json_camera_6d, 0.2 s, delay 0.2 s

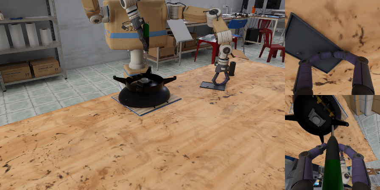R 17 -282 1178, 39 85 35, 14 -43 89, 27, tips 0 -22 146, 0 22 146. L 492 -58 1365, 0 90 43, 96 -13 26, 5, tips 0 11 130, 0 -10 130. Base. Camera 542, 0 -90 -43
{"right": {"position": [0.017, -0.282, 1.178], "rotation": [-0.912, 0.294, 0.285, 0.138, -0.433, 0.891], "gripper": 0.027, "thumb": [0.000, -0.022, 0.146], "index": [0.000, 0.022, 0.146]}, "left": {"position": [0.492, -0.058, 1.365], "rotation": [-0.289, -0.412, 0.864, 0.957, -0.128, 0.260], "gripper": 0.005, "thumb": [0.000, 0.011, 0.130], "index": [0.000, -0.010, 0.130]}, "base": [0.000, 0.000, 0.000]}

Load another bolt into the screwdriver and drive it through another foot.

{"right": {"position": [0.017, -0.282, 1.178], "rotation": [-0.913, 0.294, 0.284, 0.138, -0.433, 0.891], "gripper": 0.012, "thumb": [0.000, 0.006, 0.133], "index": [0.000, -0.017, 0.125]}, "left": {"position": [0.491, -0.056, 1.366], "rotation": [-0.289, -0.413, 0.864, 0.957, -0.125, 0.260], "gripper": 0.000, "thumb": [0.000, 0.007, 0.131], "index": [0.000, -0.007, 0.131]}, "base": [0.000, 0.000, 0.000]}
